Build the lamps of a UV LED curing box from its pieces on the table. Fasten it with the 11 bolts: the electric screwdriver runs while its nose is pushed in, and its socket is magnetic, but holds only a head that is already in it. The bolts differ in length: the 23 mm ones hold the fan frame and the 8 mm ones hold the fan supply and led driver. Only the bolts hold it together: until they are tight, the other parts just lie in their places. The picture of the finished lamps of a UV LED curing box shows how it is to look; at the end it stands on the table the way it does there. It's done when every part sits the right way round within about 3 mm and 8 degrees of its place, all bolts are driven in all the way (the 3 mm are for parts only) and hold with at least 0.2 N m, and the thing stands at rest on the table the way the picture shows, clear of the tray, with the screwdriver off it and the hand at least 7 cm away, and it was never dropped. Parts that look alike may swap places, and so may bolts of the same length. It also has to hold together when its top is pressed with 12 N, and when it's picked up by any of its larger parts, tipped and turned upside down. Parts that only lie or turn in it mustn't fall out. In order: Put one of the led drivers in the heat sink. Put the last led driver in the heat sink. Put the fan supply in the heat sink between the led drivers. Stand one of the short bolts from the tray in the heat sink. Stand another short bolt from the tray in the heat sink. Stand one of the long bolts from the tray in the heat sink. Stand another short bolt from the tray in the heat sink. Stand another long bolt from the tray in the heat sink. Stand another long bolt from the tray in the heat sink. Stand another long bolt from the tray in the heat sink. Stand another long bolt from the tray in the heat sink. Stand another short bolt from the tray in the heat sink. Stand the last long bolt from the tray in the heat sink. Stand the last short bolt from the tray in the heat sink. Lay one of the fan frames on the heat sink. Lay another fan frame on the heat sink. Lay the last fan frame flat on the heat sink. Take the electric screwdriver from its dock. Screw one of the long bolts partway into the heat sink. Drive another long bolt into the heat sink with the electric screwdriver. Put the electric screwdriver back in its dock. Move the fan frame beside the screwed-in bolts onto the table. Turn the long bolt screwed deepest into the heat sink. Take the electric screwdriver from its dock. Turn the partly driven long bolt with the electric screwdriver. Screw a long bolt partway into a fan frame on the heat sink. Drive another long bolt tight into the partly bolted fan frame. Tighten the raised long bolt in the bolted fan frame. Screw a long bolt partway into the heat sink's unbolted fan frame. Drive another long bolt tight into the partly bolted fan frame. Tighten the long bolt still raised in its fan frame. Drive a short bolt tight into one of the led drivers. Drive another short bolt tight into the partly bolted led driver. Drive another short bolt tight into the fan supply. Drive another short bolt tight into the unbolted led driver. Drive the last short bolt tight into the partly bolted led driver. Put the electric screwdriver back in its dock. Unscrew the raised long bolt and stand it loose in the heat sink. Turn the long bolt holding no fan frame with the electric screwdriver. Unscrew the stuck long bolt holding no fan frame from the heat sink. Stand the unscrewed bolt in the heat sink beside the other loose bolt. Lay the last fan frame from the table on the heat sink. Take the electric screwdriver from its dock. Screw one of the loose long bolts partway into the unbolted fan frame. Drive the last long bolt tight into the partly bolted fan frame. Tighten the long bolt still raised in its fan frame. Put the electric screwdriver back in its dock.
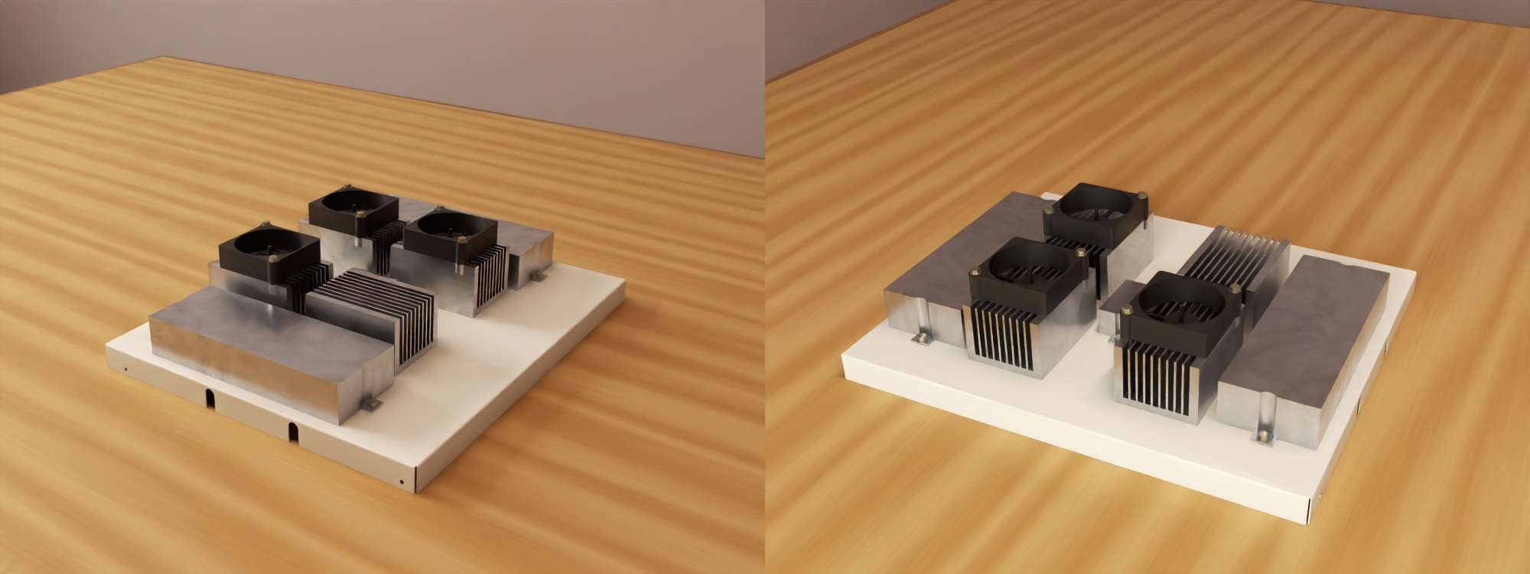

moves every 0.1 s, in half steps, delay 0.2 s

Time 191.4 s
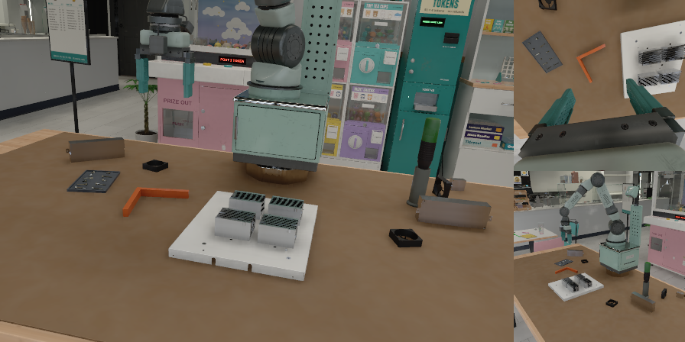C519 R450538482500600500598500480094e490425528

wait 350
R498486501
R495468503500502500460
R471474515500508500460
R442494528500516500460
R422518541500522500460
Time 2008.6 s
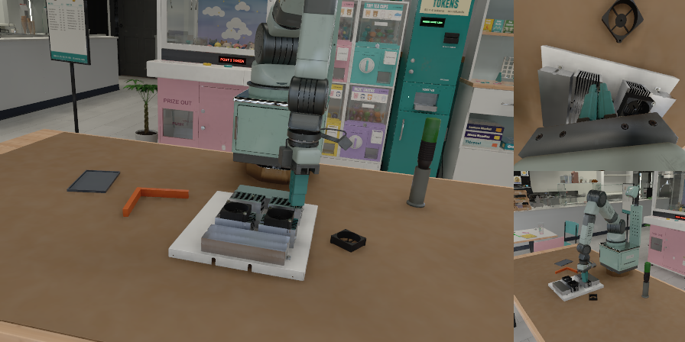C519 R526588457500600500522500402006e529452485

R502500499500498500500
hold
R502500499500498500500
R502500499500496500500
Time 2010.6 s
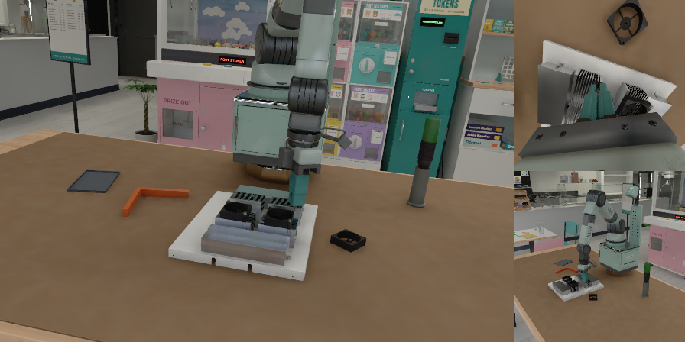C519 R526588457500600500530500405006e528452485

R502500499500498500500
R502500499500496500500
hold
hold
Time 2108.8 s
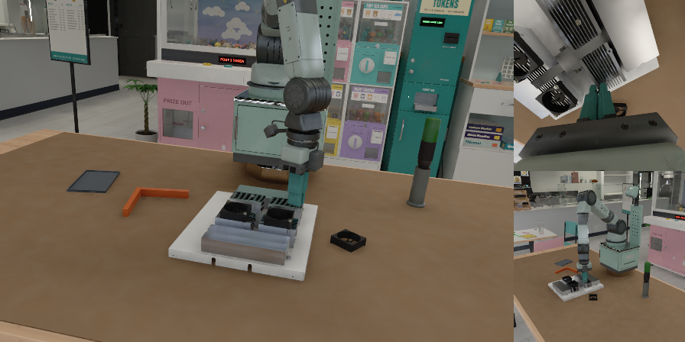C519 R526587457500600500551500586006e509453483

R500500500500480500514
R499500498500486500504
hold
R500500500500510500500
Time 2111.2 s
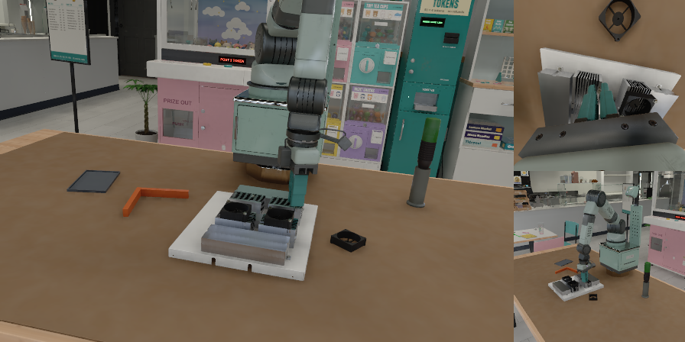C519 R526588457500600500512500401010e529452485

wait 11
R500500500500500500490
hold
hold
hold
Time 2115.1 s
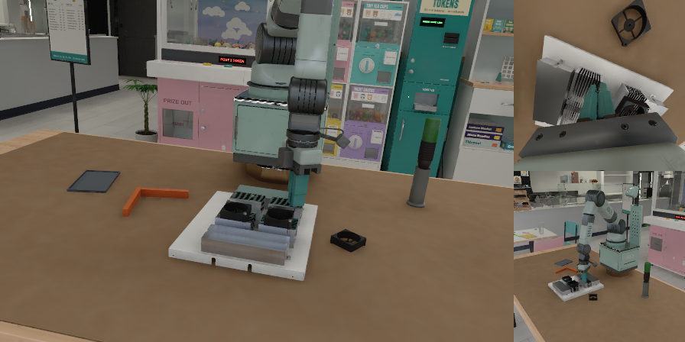C519 R526588456500600500537500407006e527452484

R500498500500494500500
R500498500500492500500
R501498502500492500500
R501498502500492500500
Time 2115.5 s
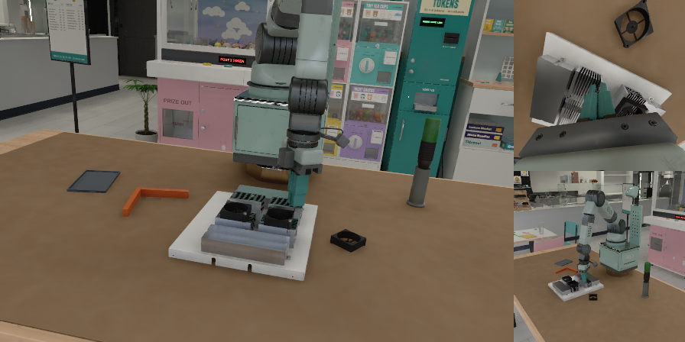C519 R526588456500600500542500409006e527452484

R501498502500492500500
R501498502502494499500
R500498500502494499500
R501498502500492500500
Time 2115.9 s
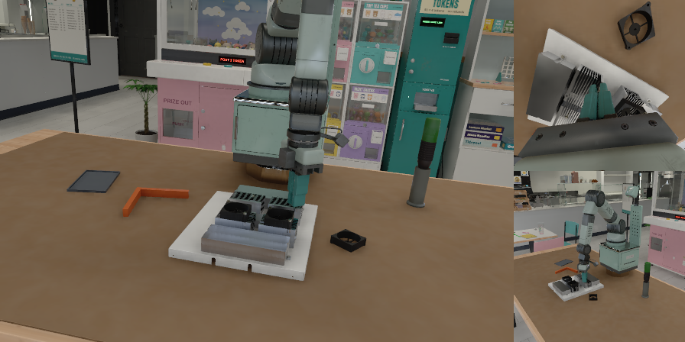C519 R526588456500600500547500412006e526452484

R501498502500492500515
R501498502500496500504
R501498502502502499500
R500498500500514500500
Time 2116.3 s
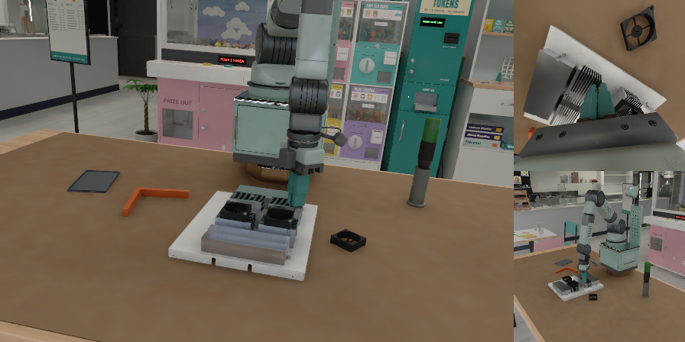C519 R526588456500600500551500414006e526452484

R499500498500528500500
R500500500500544500500
R500500500500550500500
R500500500500544500500
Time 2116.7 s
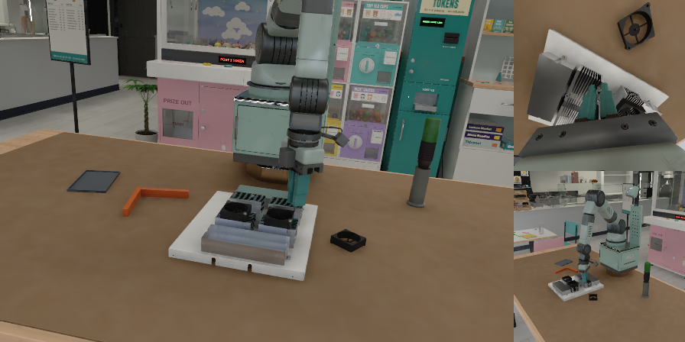C519 R526587457500600500539500408010e527452485

R500500500500530500490
R500500500500516500500
hold
hold
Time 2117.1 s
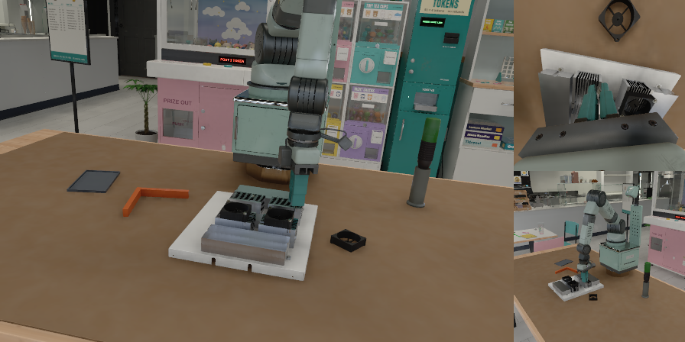C519 R526587456500600500513500401010e529452485

hold
hold
R500500500500498500500
R500500500500496500500
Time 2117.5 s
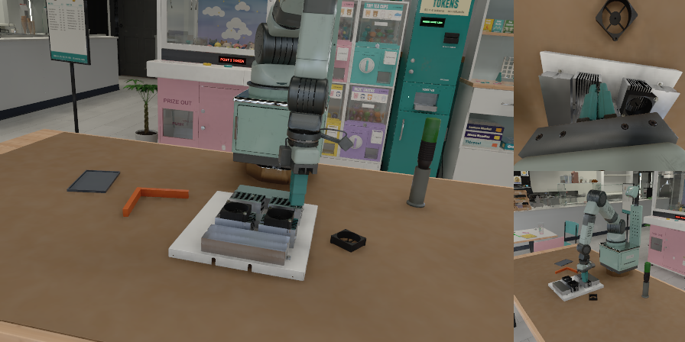C519 R526587457500600500511500401006e530452485

R500500500500494500500
R500500500500492500500
R500500500500492500500
R500500500500492500500
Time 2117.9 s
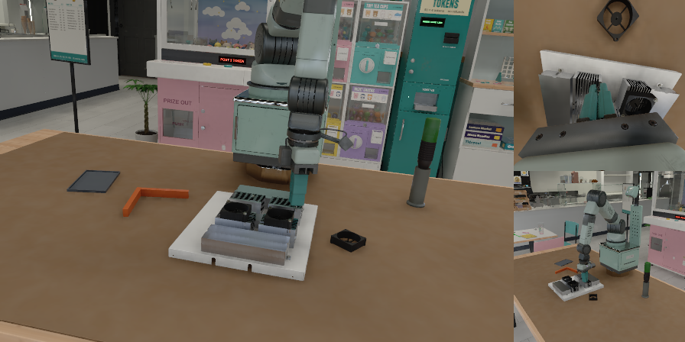C519 R526587457500600500515500401006e529452485

R500500500500494500500
R500502500500494500500
R500502500500492500500
R500502500500492500500
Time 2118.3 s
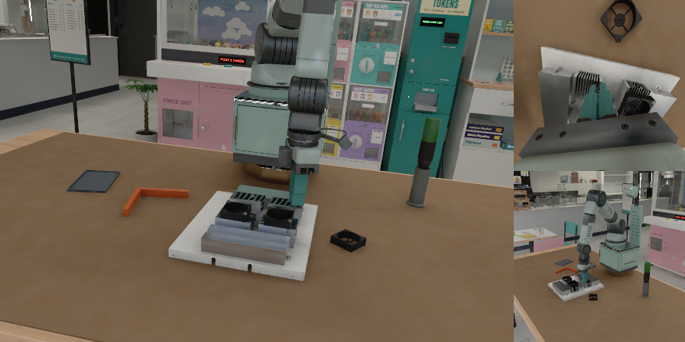C519 R526587457500600500520500402006e529452485

R500502500500492500500
R500502500500494500500
R500502500500494500500
R500502500500492500500
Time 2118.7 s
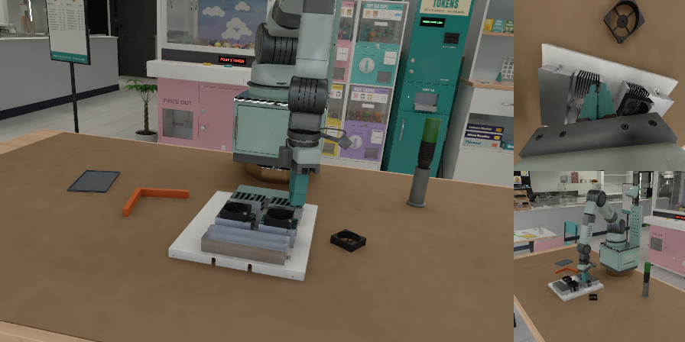C519 R526587457500600500525500403006e528452485

R500502500500492500500
R500502500500492500500
R500502500500492500500
R500502500500492500500
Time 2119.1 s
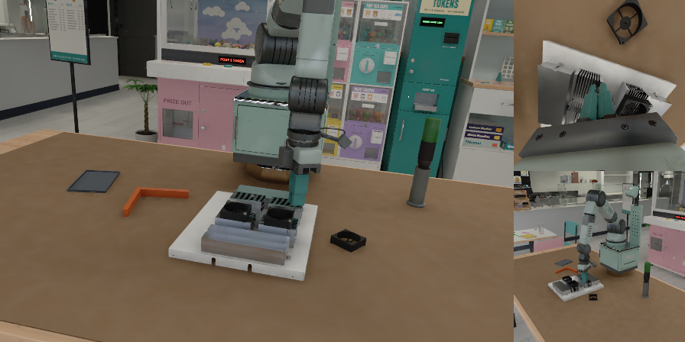C519 R526587457500600500530500405006e528452485

R500502500500494500500
R500502500500494500500
R500502500500492500500
R500502500500492500500
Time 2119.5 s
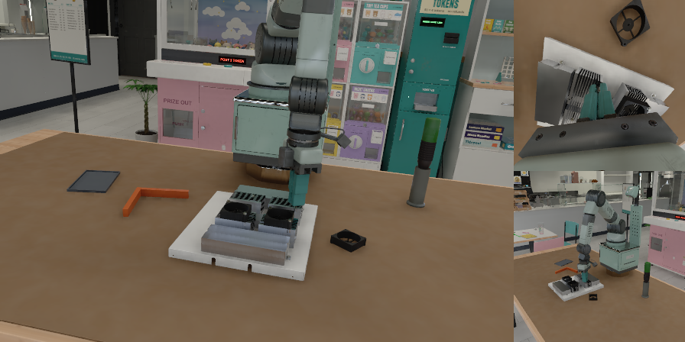C519 R526587457500600500535500406006e528452485

R500502500500492500500
R500502500500494500500
R500502500500494500500
R500502500500492500500
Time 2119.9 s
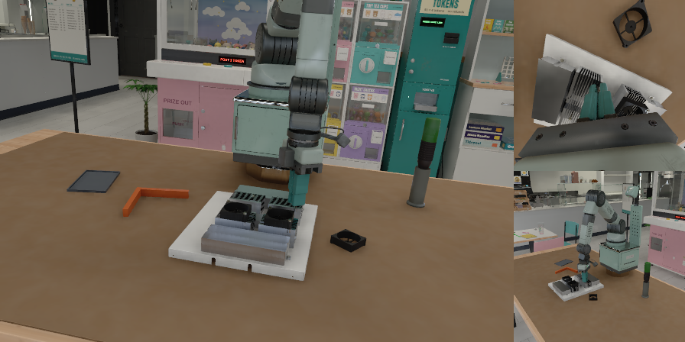C519 R526587457500600500540500408006e527452485

R500502500500492500500
R500502500500492500500
R500500500500492500500
R500500500500492500500
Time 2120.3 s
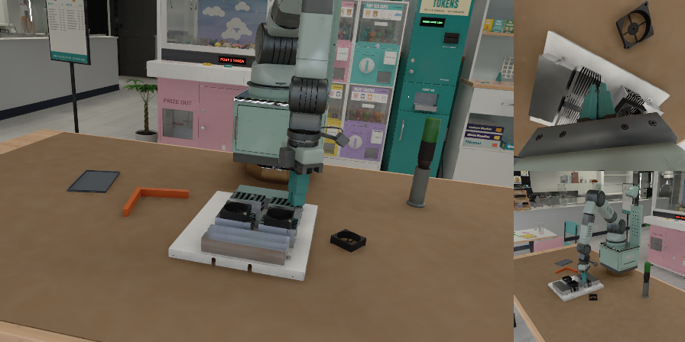C519 R526587457500600500545500410006e527452485

R500500500500494500500
R500500500500494500500
R500500500500494500514
R500500500500496500504
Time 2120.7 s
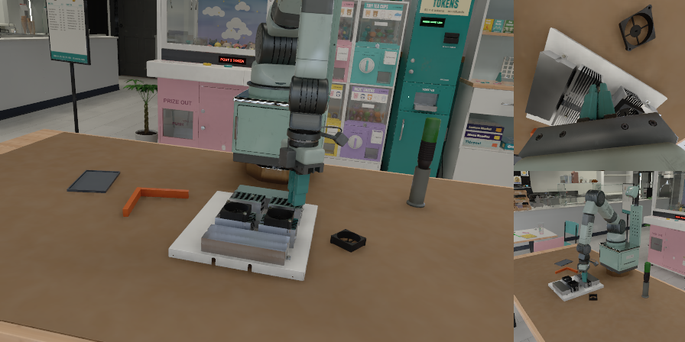C519 R526587457500600500549500413006e526452485

R500500500500502500500
R500500500500514500500
R500500500500520500500
R500500500500514500500
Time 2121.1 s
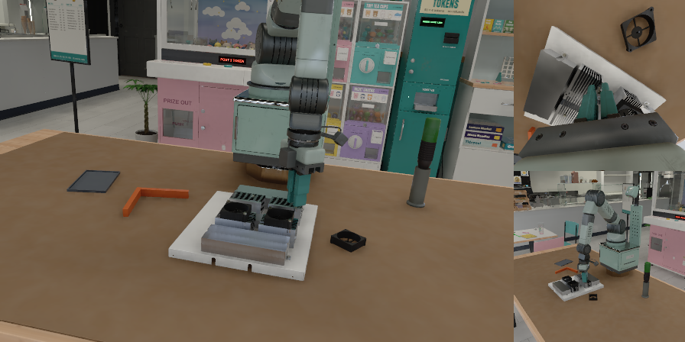C519 R526587457500600500550500413010e527452485

hold
hold
hold
hold
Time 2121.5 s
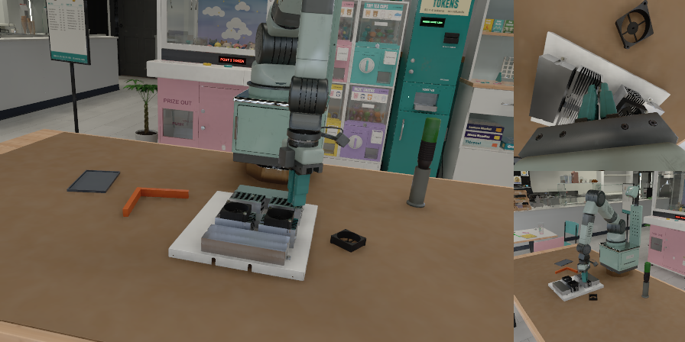C519 R526587457500600500542500409010e527452485

R500500500500512500500
R500500500500534500500
R500502500500546500500
R500502500500542500500
R500500500500528500490
hold
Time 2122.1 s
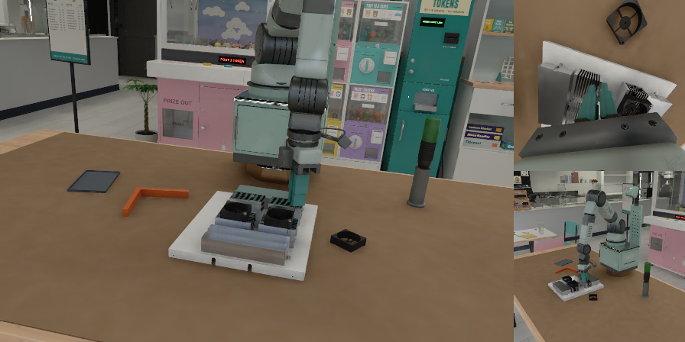C519 R526588457500600500520500402010e529452485

hold
hold
hold
R500500500500496500500
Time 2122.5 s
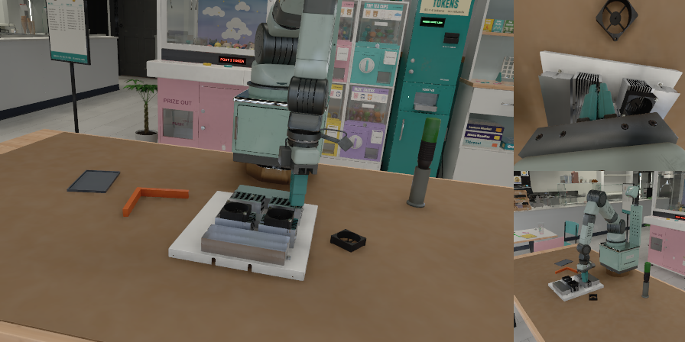C519 R526588457500600500512500401006e530452485

R500500500500494500500
R500500500500492500500
R500500500500492500500
R499500498500492500500
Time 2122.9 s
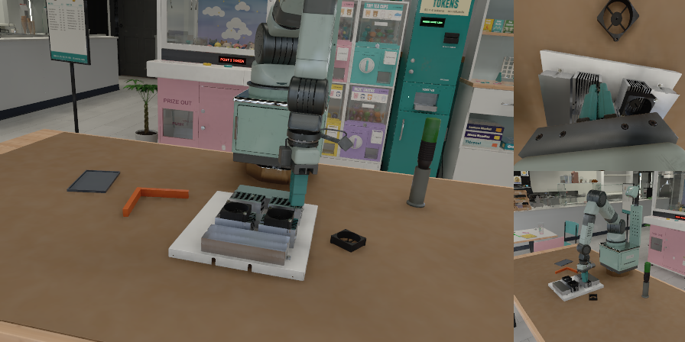C519 R526588457500600500515500401006e529452485

R499500498500492500500
R499500498500492500500
R499500498500494500500
R499500498500494500500
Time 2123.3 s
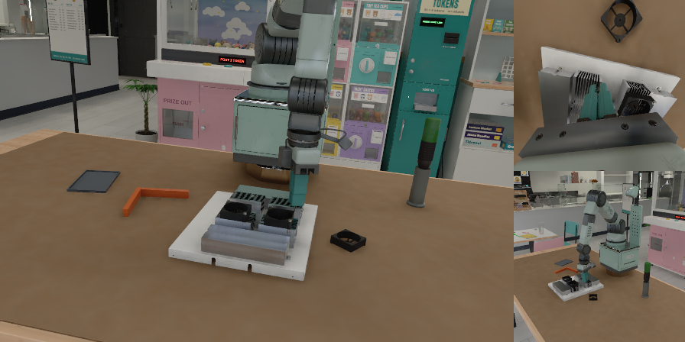C519 R526588457500600500521500402006e529452485

R499500498498494501500
R499500498497492499500
R500500500497492499500
R500500500500494500500
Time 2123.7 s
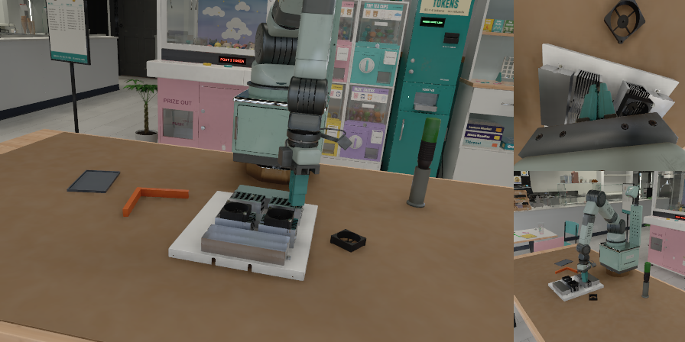C519 R526588457500600500525500403006e528452485

R500500500501492502500
R500500500500492500500
R500500500500494500500
R500500500500494500500
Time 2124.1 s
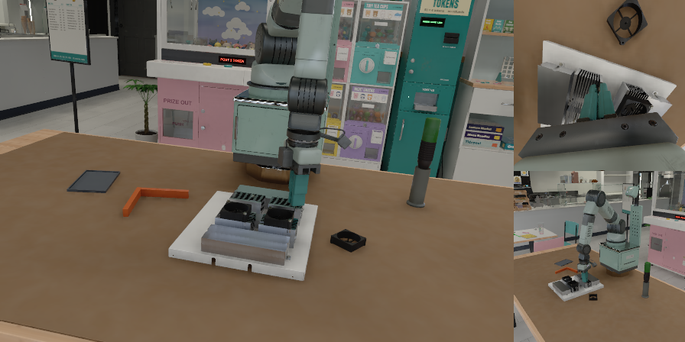C519 R526588457500600500531500405006e528452485

R500500500500492500500
R498500501500492500500
R498500501500492500500
R500500500500494500500
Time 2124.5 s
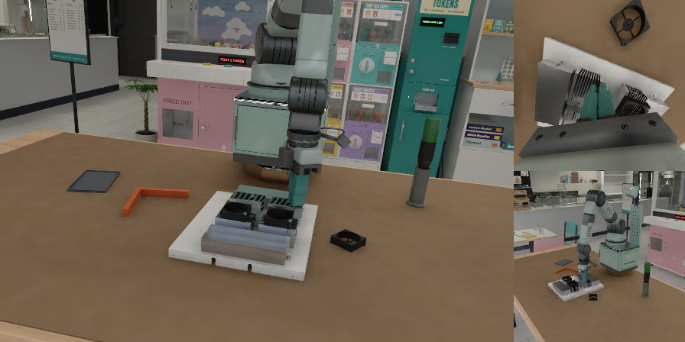C519 R526588457500600500535500406006e527452485

R500500500500494500500
R500500500500492500500
R500500500500492500500
R500500500500492500500
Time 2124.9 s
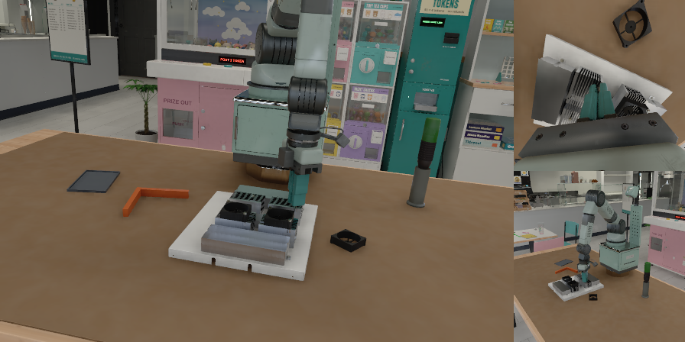C519 R526588457500600500540500408006e527452485

R500500500500492500500
R500500500500492500500
R498500501500494500500
R498500501500494500500
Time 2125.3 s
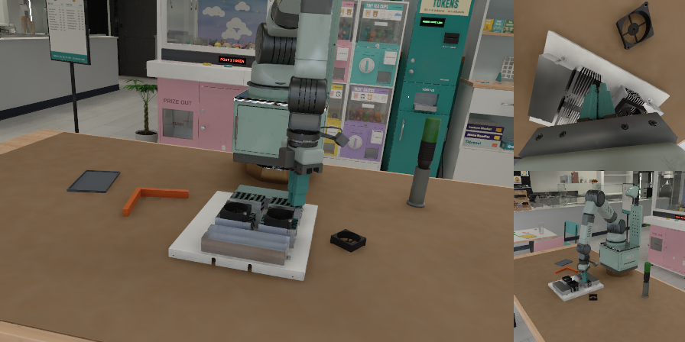C519 R526588457500600500545500411006e526452484

R498500501500492500500
R498502501501492502500
R498502501501494502514
R498502501500498500504
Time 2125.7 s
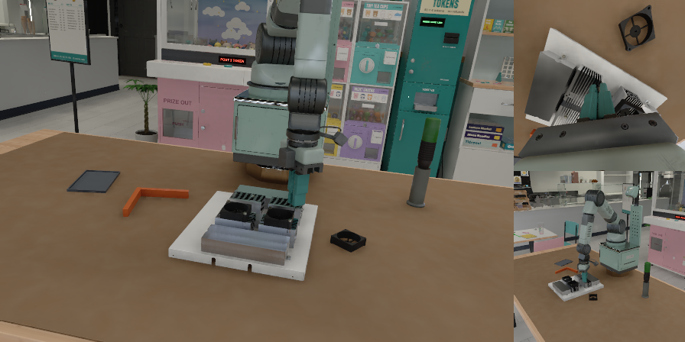C519 R526588457501600500550499413006e526452484

R500502500500506500500
R502500499500516500500
R502498499500530500500
R500498500500544500500
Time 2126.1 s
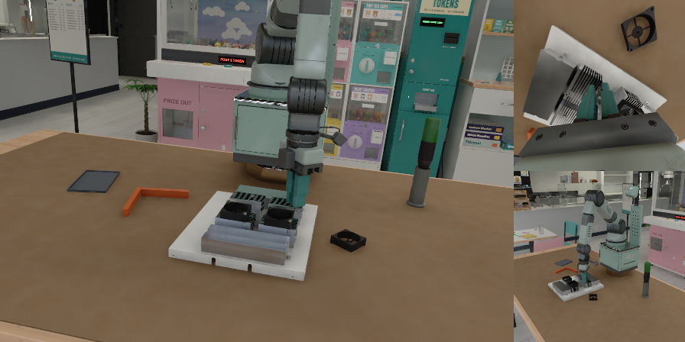C519 R526588457500600500549500413010e526452484

R500500500500550500500
R500500500500544500500
R500500500500528500490
R500500500500514500500
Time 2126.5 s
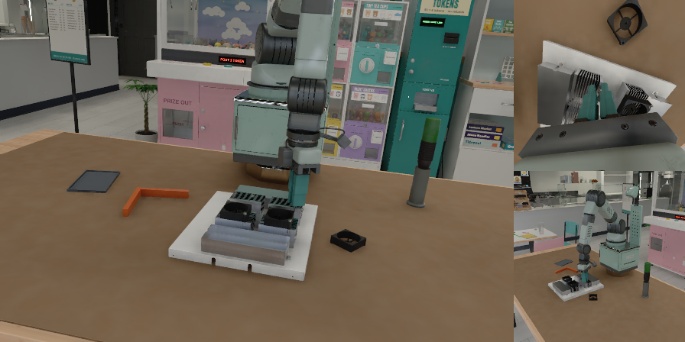C519 R526588457501600500521500402010e529452485

R500500500
hold
R500500500500498500500
R500500500500494500500
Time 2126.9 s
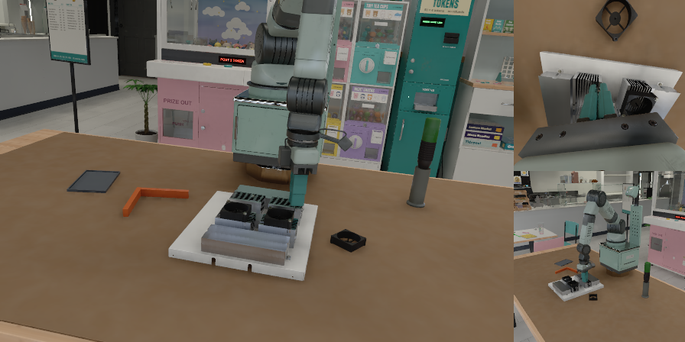C519 R526588457501600500511500401006e529452485

R500500500500492500500
R500500500500492500500
R500500500500494500500
R500500500500494500500
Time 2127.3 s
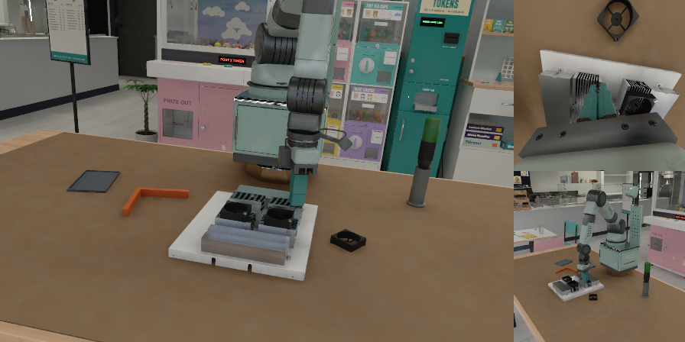C519 R526588457500600500515500401006e529452485

R500500500500492500500
R500500500500492500500
R500500500500492500500
R500500500500492500500
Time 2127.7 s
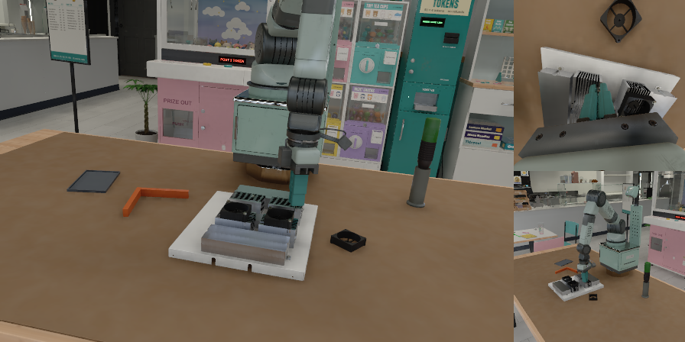C519 R526588457500600500520500402006e528452485

R500500500500492500500
R500500500500494500500
R500500500500494500500
R500500500500492500500
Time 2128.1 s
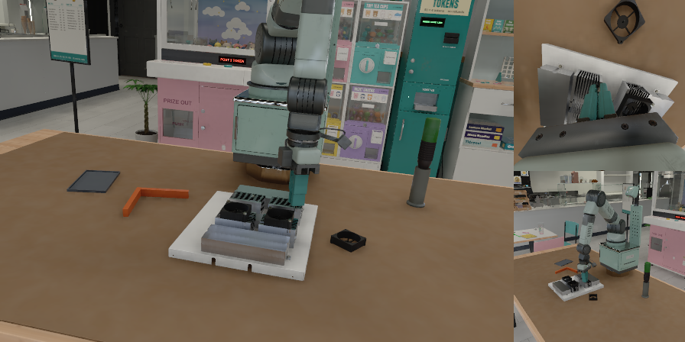C519 R526588457501600500526500403006e528452485

R500500500500492500500
R500500500500494500500
R500500500500494500500
R500500500500492500500
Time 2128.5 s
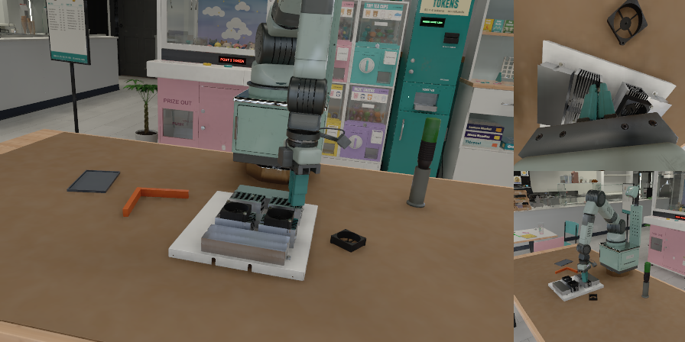C519 R526588457501600500530500405006e528452485

R500500500500492500500
R500500500500492500500
R500500500500494500500
R500500500500494500500
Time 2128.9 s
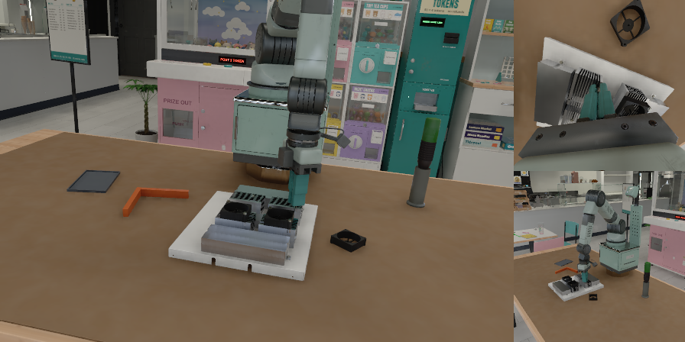C519 R526588457501600500535500406006e527452485

R500500500500492500500
R500500500500492500500
R500498500500492500500
R499500498500494500500
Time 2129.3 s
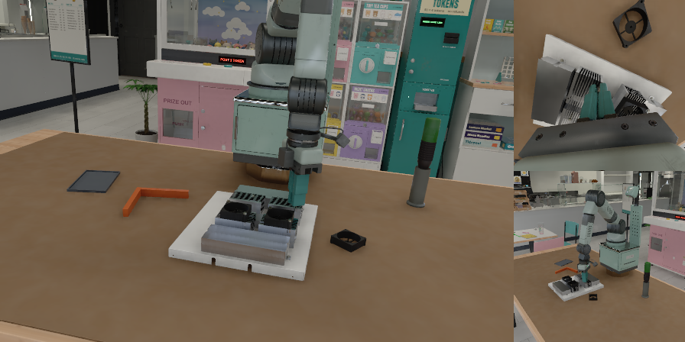C519 R526588457501600500540500408006e527452485

R500500500500494500500
R500500500500492500500
R500500500500492500500
R500500500500492500500
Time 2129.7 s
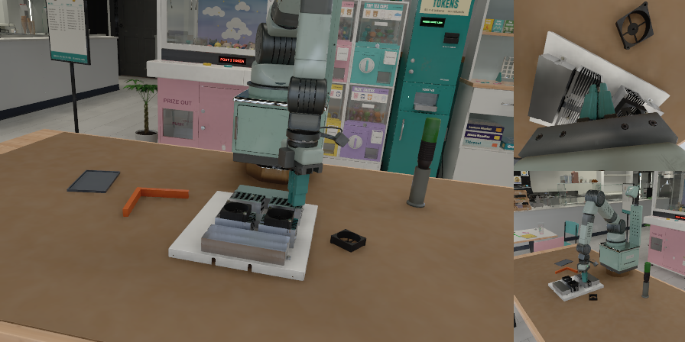C519 R526588457501600500545500410006e526452484

R500500500500494500500
R500498500500494500500
R500498500500494500500
hold
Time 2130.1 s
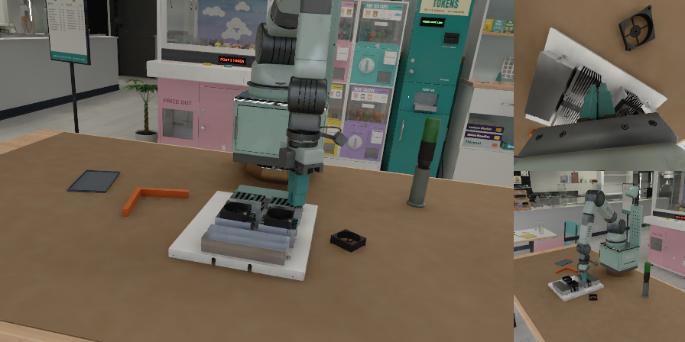C519 R526588457501600500549500413006e526452484

hold
hold
hold
hold
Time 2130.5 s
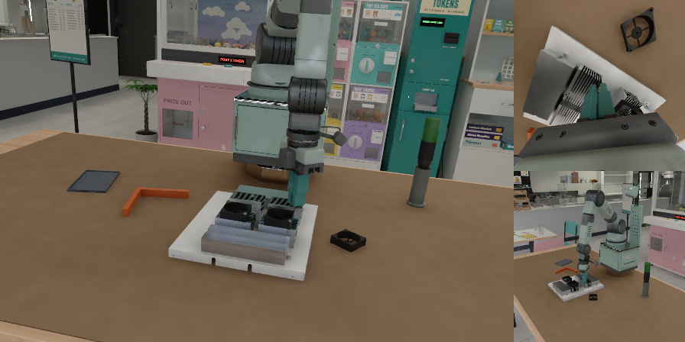C519 R526588457501600500551500414006e526452484

R500498500501500502514
R500498500501500502504
R500498500500506500500
R498500501500518500500
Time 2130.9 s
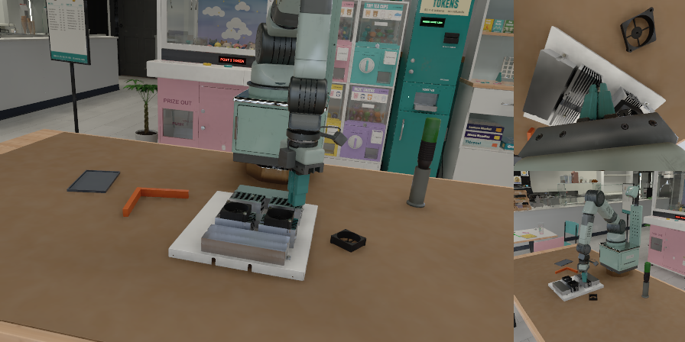C519 R526588457500600500551500414012e527452485

R500500500500532500500
R500502500500546500500
R500502500500548500500
R500500500500540500500
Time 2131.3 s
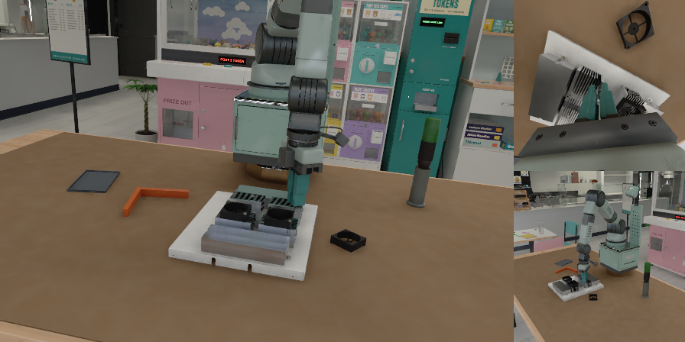C519 R526587456500600500537500407010e528452485

R500500500500526500500
hold
hold
hold
